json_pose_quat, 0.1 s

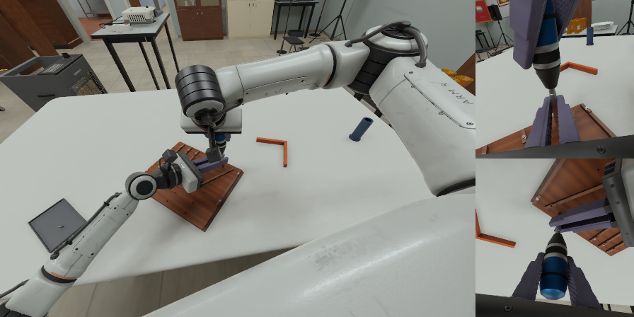R 508 -101 159, 52 -20 -83, 35 94 0, 37. L 497 -99 65, 33 -88 -34, -94 -34 -1, 10. Base. Head -20 50. Camera 142 -26 495, 60 -22 -77, -34 -94 0
{"right": {"position": [0.508, -0.101, 0.159], "rotation": [0.283, 0.170, 0.942, -0.053], "gripper": 0.037}, "left": {"position": [0.497, -0.099, 0.065], "rotation": [0.328, 0.669, -0.469, 0.474], "gripper": 0.010}, "base": [0.000, 0.000, 0.000], "head": [-0.348, 0.874]}

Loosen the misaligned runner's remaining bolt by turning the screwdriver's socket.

{"right": {"position": [0.506, -0.102, 0.159], "rotation": [0.280, 0.210, 0.934, -0.069], "gripper": 0.027}, "left": {"rotation": [0.327, 0.669, -0.471, 0.473], "gripper": 0.000}}
